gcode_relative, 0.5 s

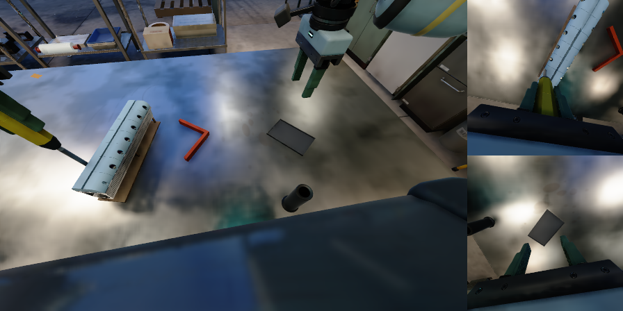R 529 -241 974, 0 0 -100, 100 0 0, 60. L 460 333 1003, 0 -1 -100, 0 -100 1, 30. Base. Camera 205 -12 1215, 51 -9 -85, -17 -99 0

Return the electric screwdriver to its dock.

T2 G91 G1 X0.2 Y-0.1 Z25.3 A0.0 B0.0 C0.0 S0.3
